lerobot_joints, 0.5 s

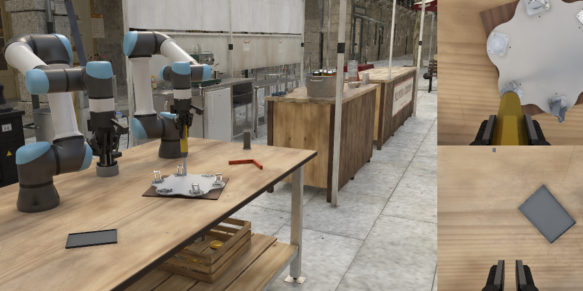R joints -23 -19 122 104 90 -23, 429 -430 232, 0 0 -100, 0 -100 0, 12. L joints 29 -6 116 110 91 33, 363 100 208, 0 1 -100, 7 -100 -1, 29. Camera 1423 -1412 576, -49 84 -23, 86 50 -2
{"right_j1.pos": -22.7, "right_j2.pos": -18.5, "right_j3.pos": 122.4, "right_j4.pos": 103.8, "right_j5.pos": 90.2, "right_j6.pos": -22.5, "right_grip.pos": 14, "left_j1.pos": 29.2, "left_j2.pos": -6.1, "left_j3.pos": 116.3, "left_j4.pos": 109.8, "left_j5.pos": 90.6, "left_j6.pos": 33.2, "left_grip.pos": 34}

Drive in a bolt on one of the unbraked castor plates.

{"right_j1.pos": -22.7, "right_j2.pos": -18.5, "right_j3.pos": 122.4, "right_j4.pos": 103.8, "right_j5.pos": 90.2, "right_j6.pos": -22.5, "right_grip.pos": 14, "left_j1.pos": 29.1, "left_j2.pos": -5.9, "left_j3.pos": 116.9, "left_j4.pos": 110.6, "left_j5.pos": 90.6, "left_j6.pos": 33.1, "left_grip.pos": 18}
